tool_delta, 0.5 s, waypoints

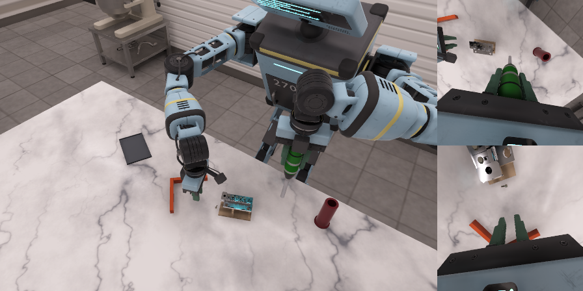R -61 750 519, 1 100 0, -27 0 -96, 19. L 191 520 459, 0 100 1, 96 0 -27, 35. Base. Camera 798, 1 71 70, 100 -1 0

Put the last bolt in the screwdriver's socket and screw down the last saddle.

R516506509500500500500 L500501499500500500465
